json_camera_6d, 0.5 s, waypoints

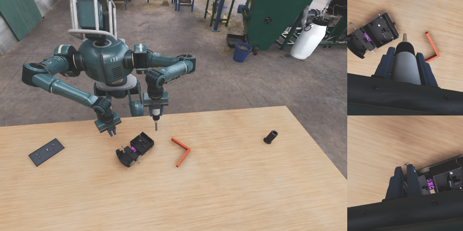R -325 94 878, -6 65 75, 77 -45 45, 8. L -86 -11 813, -6 65 76, 99 -7 14, 37. Base. Camera 863, 6 -65 -75
{"right": {"position": [-0.325, 0.094, 0.878], "rotation": [-0.633, -0.608, 0.478, 0.771, -0.449, 0.450], "gripper": 0.008}, "left": {"position": [-0.086, -0.011, 0.813], "rotation": [-0.141, -0.757, 0.638, 0.988, -0.066, 0.140], "gripper": 0.037}, "base": [0.000, 0.000, 0.000]}

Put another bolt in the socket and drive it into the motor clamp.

{"right": {"position": [-0.323, 0.103, 0.879], "rotation": [-0.467, -0.685, 0.559, 0.882, -0.319, 0.347], "gripper": 0.009}, "left": {"position": [-0.086, -0.012, 0.812], "rotation": [-0.141, -0.756, 0.639, 0.988, -0.066, 0.140], "gripper": 0.000}, "base": [0.000, 0.000, 0.000]}
